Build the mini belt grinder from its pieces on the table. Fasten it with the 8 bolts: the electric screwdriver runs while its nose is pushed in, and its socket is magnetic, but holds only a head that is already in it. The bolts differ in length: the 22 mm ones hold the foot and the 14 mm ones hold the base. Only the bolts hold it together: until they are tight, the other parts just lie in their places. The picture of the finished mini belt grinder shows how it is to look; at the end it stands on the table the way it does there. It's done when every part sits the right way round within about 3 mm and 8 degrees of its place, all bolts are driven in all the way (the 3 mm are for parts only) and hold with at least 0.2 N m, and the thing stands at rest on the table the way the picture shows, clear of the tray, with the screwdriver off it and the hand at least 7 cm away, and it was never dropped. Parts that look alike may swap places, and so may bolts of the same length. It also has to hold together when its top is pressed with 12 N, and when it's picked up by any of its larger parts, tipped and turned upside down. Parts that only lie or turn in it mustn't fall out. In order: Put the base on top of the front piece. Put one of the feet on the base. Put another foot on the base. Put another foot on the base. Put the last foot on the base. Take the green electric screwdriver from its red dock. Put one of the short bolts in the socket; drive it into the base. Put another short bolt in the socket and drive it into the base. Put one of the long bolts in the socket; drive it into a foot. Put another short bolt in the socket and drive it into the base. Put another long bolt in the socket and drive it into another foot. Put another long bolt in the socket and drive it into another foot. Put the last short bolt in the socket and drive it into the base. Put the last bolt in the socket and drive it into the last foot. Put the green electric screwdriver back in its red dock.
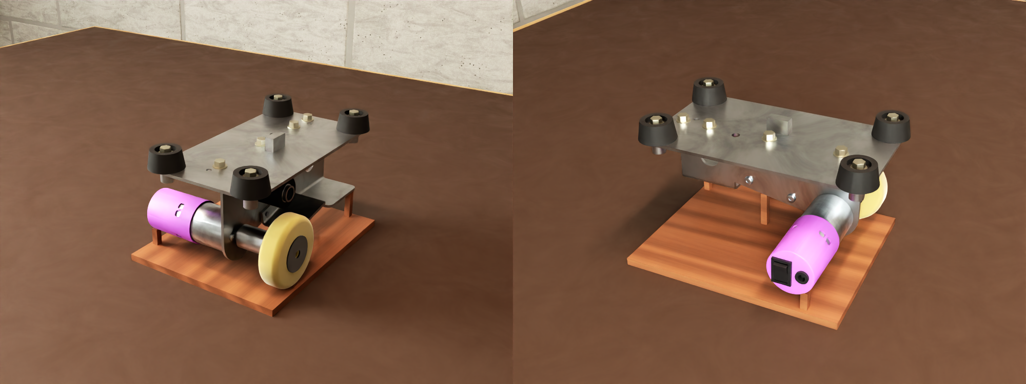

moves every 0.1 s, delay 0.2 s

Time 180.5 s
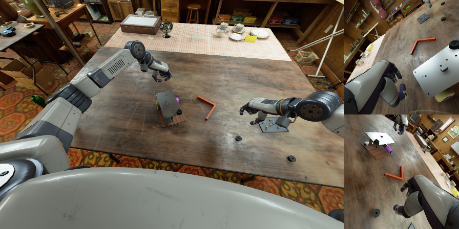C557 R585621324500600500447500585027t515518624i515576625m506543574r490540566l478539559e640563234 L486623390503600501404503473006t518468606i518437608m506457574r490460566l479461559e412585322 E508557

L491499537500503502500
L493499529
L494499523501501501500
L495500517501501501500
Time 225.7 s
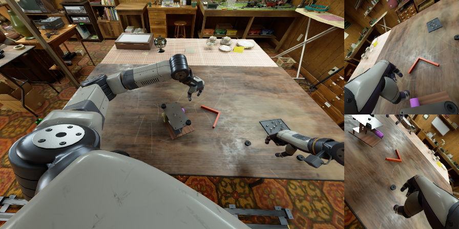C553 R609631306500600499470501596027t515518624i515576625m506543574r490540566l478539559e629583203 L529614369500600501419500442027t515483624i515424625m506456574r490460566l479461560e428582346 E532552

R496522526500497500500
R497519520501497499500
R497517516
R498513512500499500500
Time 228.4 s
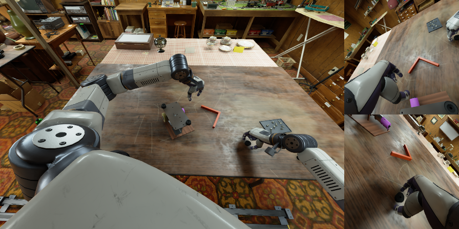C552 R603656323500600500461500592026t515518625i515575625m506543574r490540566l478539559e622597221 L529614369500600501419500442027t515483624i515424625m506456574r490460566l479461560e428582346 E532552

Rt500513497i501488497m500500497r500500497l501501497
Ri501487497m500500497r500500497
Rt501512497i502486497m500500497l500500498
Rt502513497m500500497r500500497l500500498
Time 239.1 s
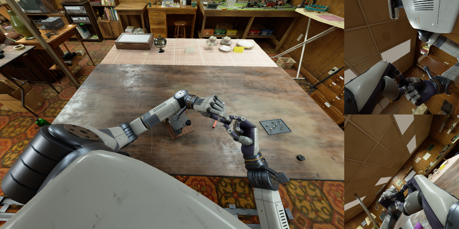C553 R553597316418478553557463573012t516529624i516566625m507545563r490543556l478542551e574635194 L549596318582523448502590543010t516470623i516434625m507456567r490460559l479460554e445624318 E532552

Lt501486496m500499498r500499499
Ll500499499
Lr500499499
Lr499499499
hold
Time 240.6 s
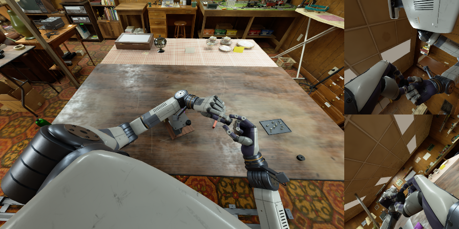C553 R553597316418478552557463573020t515524624i516571625m507545563r490543556l478542551e574635194 L550597318582523448502590543010t516470624i516435625m507455563r490457556l478458551e445624318 E532552

R506502496m500500506r500499504l501498504
R511504493m500499505r500500503l500499504 L498499501
R515505491t500499501m500499504r500500502 L496499502
R517505489l500500503 L493501506501499502500
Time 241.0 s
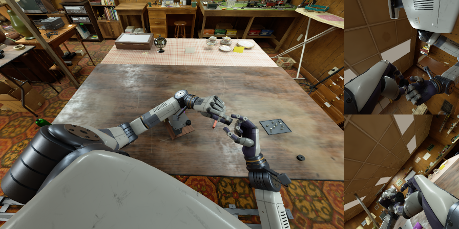C553 R555597315418478552557463573027t515518624i515576625m507544571r490541562l479539556e574635193 L550596318582523448502590543010t516470624i516435625m507455563r490457556l478458551e445624318 E532552

R518505488r500500502 L491504511502498506500
R523507485499500498500r500499501e504496486 L489506516503497510500
R529509482498499496500r500499501l500500501 L487507520503495513500
R529509483496499491500r500499501 L485508524504494515500e475481516
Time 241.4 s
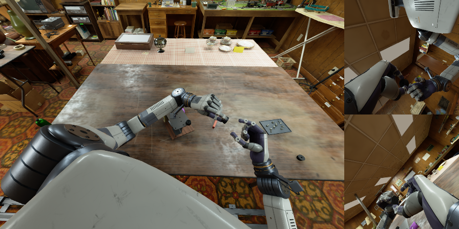C553 R562599310418478552557463573028t515517625i515576625m506543574r490542565l479539559e574634189 L546597321582528450497590544010t516470624i516435625m507455563r490457556l478458551e442623319 E532552

R525507486494498485500 L484509527505494516500
R520506489492497482500 L483510527505494517500
R519505490492497482500 L482511526505493518500
R518504490492498482500 L482510526505493518500
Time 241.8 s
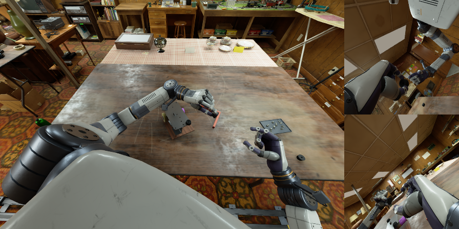C552 R573603304415495552549460577028t515517625i515576625m506543574r490540566l479539560e583628182 L540602332577548458474584549010t516470624i516435625m507455563r490457556l478458551e433616325 E532552

R517503490493498482500 L483510526505493517500i502515496e481474513
R517504491492497482500 L483510527505493517500
R517505491492497482500 L484511526505493518500
R517506491492498482500e530464492 L484512527505493518500
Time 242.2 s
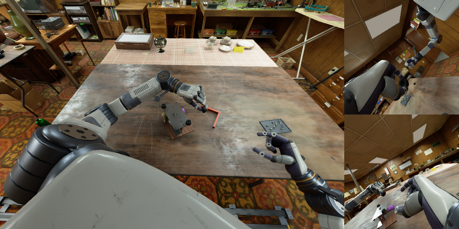C552 R580606300415522548536458583028t515517625i515576625m506543574r490540566l479539560e599616177 L533607343566568470450571550010t516470624i516435625m507455563r490457556l478458551e424607330 E532552

R517506491493498482500 L483511527505494518500t501487496i501514495
R517505491492497482500 L483511527505494518500t501488497i501513496
R516505491492497482500 L483511528505493517500t501489497i501512496
R516506491492498482500 L483512528505493517500
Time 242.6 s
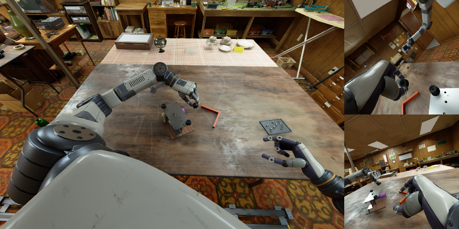C553 R587610296423548541522460589028t515517625i515576625m506543574r490540566l479539560e610602174 L525612354549585480430552549010t515470624i516435625m507455563r490457556l478458551e420598335 E532552

R516506491492498482500 L484512528505493518500
R516505491492497481500 L485513528505494518500
R515505491492497482500 L486514528505494517500t501488496
R515506491492498482500 L486515527505494515500t501487496i502512496
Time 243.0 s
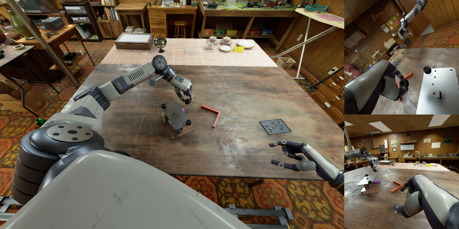C553 R594613292437571532510467594028t515517625i515576625m506543574r490540566l479539560e618588172 L518617366528596490415529544010t515470624i516435625m507455563r490457556l478458551e420591339 E532552

R516507492492498482500 L487516524504495512500
R516506492492497481500 L487516521503496510500t501486496i502514496
R515506492492497482500 L489514517502497508500t501485496i502515496e504495504
R514506492493497482500 L491512514502498506500
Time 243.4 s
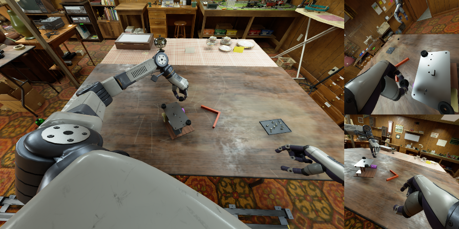C553 R601616288457588521499477597028t515517625i515576625m506543574r490540566l479539560e622578172 L511624377509600497408509538010t515470624i516435625m507455563r490457556l478458551e423588342 E532552

R514507492493498483500 L493509510502499505500
R513506492493498484500 L496505506t502486496
R512505492494498485500 Lt501487496i501513496
R510505493495498488500 Lt501489497i501512497
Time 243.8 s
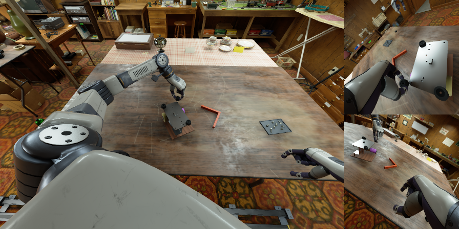C553 R608619284479597510491488599028t515517625i515576625m506543574r490540566l479539560e624574173 L507629383500600500407500536010t515470624i516435625m507455563r490457556l478458551e424586343 E532552

R508505495495499490500 Li501511497
R506504496496499492500 Lt501490497
R505503497497499493500 Lt501491498i501510497
R503502498 Lt501492498i501509497
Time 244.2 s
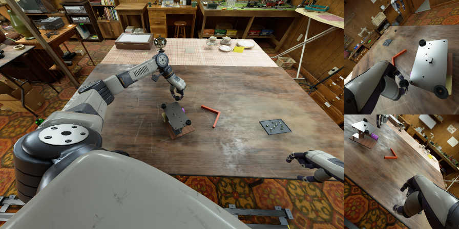C553 R613622281495600502488497599028t515517625i515576625m506543574r490540566l479539560e624573174 L507629383500600500407500536010t515470624i515435625m507455563r490457556l478458551e425586343 E532552

hold
hold
Lt501490497i502510497
Lt501488497i502512497
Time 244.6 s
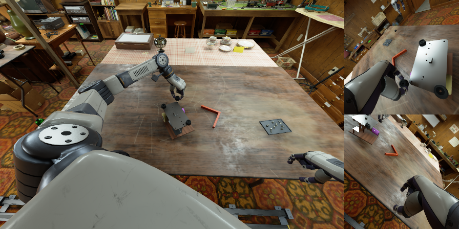C553 R614622280500600500487500599028t515517625i515576625m506543574r490540566l479539560e624574174 L507629383500600500407500536011t515471624i515435625m507455563r490457556l478458551e425586343 E532552

Lt501487497
Lt501486496i502513496
Lt501487496
Lt501489497i502512497
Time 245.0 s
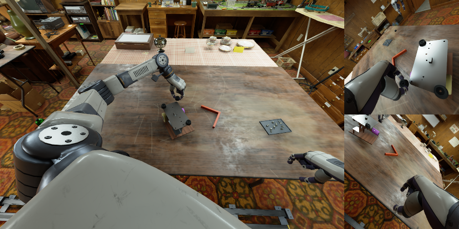C553 R614622280500600500487500599028t515517625i515576625m506543574r490540566l479539560e624574174 L507629383500600500407500536010t515470624i515435625m507455563r490457556l478458551e425586343 E532552

Li501511497
Lt501490497
hold
Lt501491497i502510497
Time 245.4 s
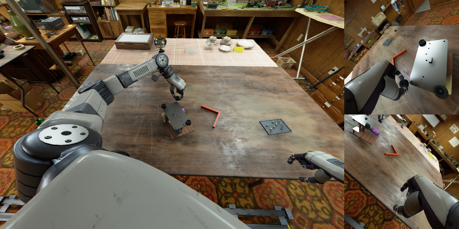C553 R614622280500600500487500599028t515517625i515576625m506543574r490540566l479539560e624574174 L507629383500600500407500536010t515470624i515435625m507455563r490457556l478458551e425586343 E532552

hold
Lt501490497
Lt501487497i502512497
Lt502485496i502514496
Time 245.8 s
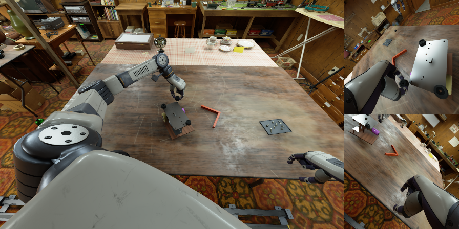C553 R614622280500600500487500599028t515517625i515576625m506543574r490540566l479539560e624574174 L507629383500600500407500536011t515471624i516436625m507455563r490457556l478458551e425586343 E532552

Lt502484495i502515495
Lt501485496
Lt501486496i501514496
Lt501487496
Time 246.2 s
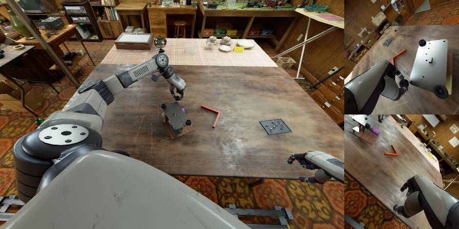C553 R614622280500600500487500599028t515517625i515576625m506543574r490540566l479539560e624574174 L507629383500600500407500536010t515470624i516435625m507455563r490457556l478458551e425586343 E532552

Li501513496
Lt501488497i502512497
Lt501489497i502511497
Lt501490497
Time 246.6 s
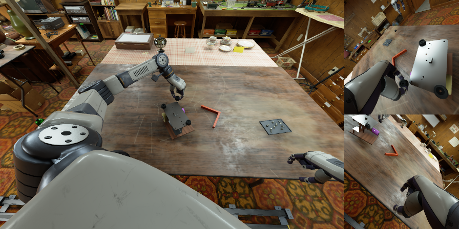C553 R614622280500600500487500599028t515517625i515576625m506543574r490540566l479539560e624574174 L507629383500600500407500536010t515470624i515435625m507455563r490457556l478458551e425586343 E532552

Lt501491498i501510497
hold
hold
Li502509498
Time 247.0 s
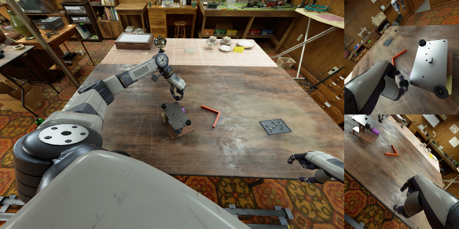C553 R614622280500600500487500599028t515517625i515576625m506543574r490540566l479539560e624574174 L507629383500600500407500536010t515471624i515435625m507455563r490457556l478458551e425586343 E532552

hold
hold
hold
Lt501492498i501509498
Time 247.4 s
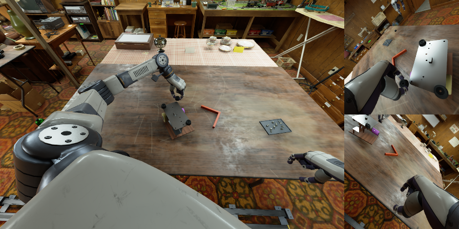C553 R614622280500600500487500599028t515517625i515576625m506543574r490540566l479539560e624574174 L507629383500600500407500536010t515470624i516435625m507455563r490457556l478458551e425586343 E532552

Li501508498
Lt501493498
Li501507498
Lt501494498i500507498m500500501
Lt501493498r500500501l500500501
Lt501491498i501509498
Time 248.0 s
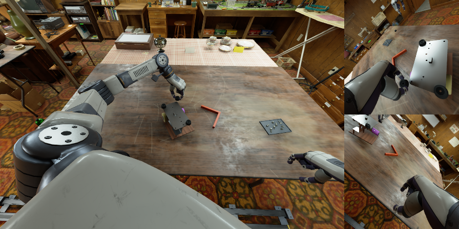C553 R614622280500600500487500599028t515517625i515576625m506543574r490540566l479539560e624574174 L507629383500600500407500536011t515471624i516435625m507455563r490457556l478458551e425586343 E532552

Lt501489497i502510497
Li502511497m500500499r500500499l500500499
Li501511497
hold
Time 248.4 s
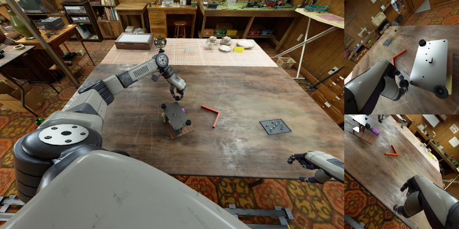C553 R614622280500600500487500599028t515517625i515576625m506543574r490540566l479539560e624574174 L507629383500600500407500536010t515470624i516435625m507455564r490457557l478458552e425586343 E532552

Lt501489497
hold
hold
Lt501490498
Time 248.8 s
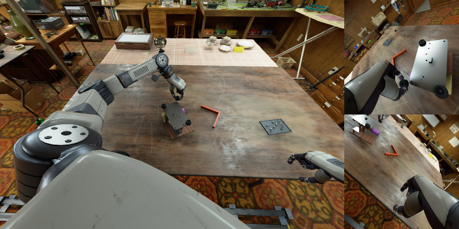C553 R614622280500600500487500599028t515517625i515576625m506543574r490540566l479539560e624574174 L507629383500600500407500536010t515470624i515435625m507455563r490457556l478458551e425586343 E532552

hold
Li502510497
Lt500491498i501509498
Lt500492498i501508498
hold
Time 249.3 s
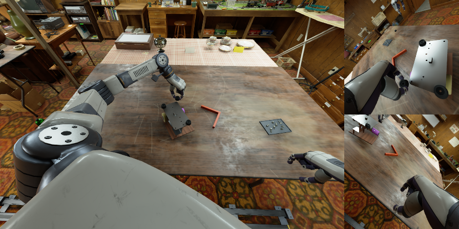C553 R614622280500600500487500599028t515517625i515576625m506543574r490540566l479539560e624574174 L507629383500600500407500536010t515471624i515435625m507455563r490457556l478458551e425586343 E532552

Lt501493498i501507498
Lt501494499i501506499m500500501r500500501l501500501
Lt501495499m500500502
Li501505499r500501502l501501502
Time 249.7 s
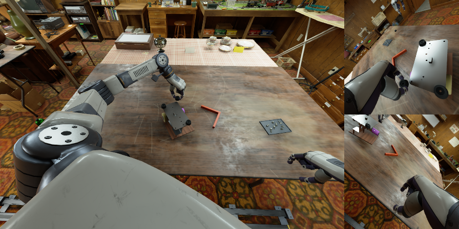C553 R614622280500600500487500599028t515517625i515576625m506543574r490540566l479539560e624574174 L507629383500600500407500536011t515471624i515435625m507455563r490457556l478458551e425586343 E532552

Lt500496499m500500502
Lt500497499i500504499m500500503r500501502l500501502
Li500503499m500501503r500501502l500501502
Lm500501503r500501503l500501502
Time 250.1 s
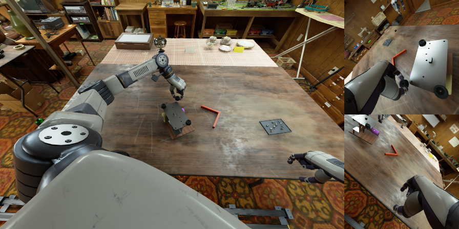C553 R614622280500600500487500599028t515517625i515576625m506543574r490540566l479539560e624574174 L507629383500600500407500536011t515471624i516435626m507456565r490458558l479459553e425586343 E532552

Lt501495499i501504499
Lt501493498i501507498r500500501
Lt501490498i501510498m500499498r500499498l500499499
Li501511497m500500497l501499498
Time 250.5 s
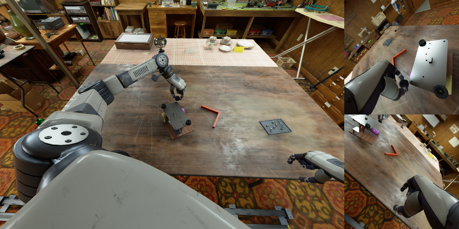C553 R614622280500600500487500599028t515517625i515576625m506543574r490540566l479539560e624574174 L507629383500600500407500536011t515471624i515435625m507457568r490459561l478460555e425586343 E532552

Lt501489498r500499497
Lt500491498i501510497m500499497r500499497l500499498
Lt500493498i501507498
Lt500495499i501505499
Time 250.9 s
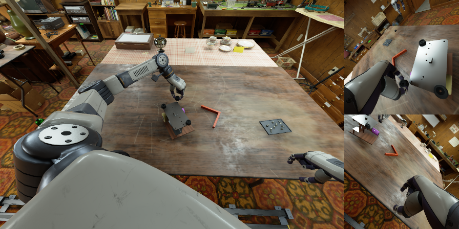C553 R614622280500600500487500599028t515517625i515576625m506543574r490540566l479539560e624574174 L507629383500600500407500536010t515470624i515436625m507457565r490458558l479459553e425586343 E532552

Lt500496499i501504499m500500501r500500501l500500501
Lm500501503r500501502l501501502
Lt500497499i500503499m500501504r500501503
Lt500496499i500504499l501501502
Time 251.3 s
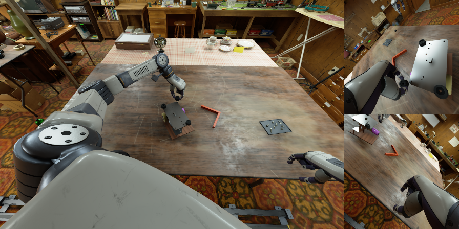C553 R614622280500600500487500599028t515517625i515576625m506543574r490540566l479539560e624574174 L507629383500600500407500536011t515471624i515435625m507455564r490458557l478459552e425586343 E532552

Lt501495499
Lt501493498i501507498
Lt501492498i501508498m500499499r500499498l500499499
Lt501492498i502509498m500499498l500499498
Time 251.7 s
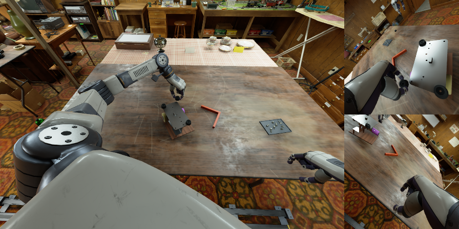C553 R614622280500600500487500599028t515517625i515576625m506543574r490540566l479539560e624574174 L507629383500600500407500536011t515471624i515435625m507456567r490459560l479460554e425586343 E532552

Lt501490498i502510498m500500497r500499497
Lm500500497l500499498
Lt501491498r499499498
Lt500493498i500508498
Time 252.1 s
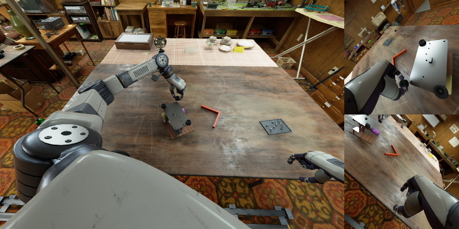C553 R614622280500600500487500599028t515517625i515576625m506543574r490540566l479539560e624574174 L507629383500600500407500536010t515470624i516435625m507456565r490458558l479459553e425586343 E532552

Lt500495499i500506499
Lt500496499i500504499m499500502r500501501l500501501
Lt500497499i500503499m499500503r500501503l500501502
Lt500498499m500500504r500502504l501502503
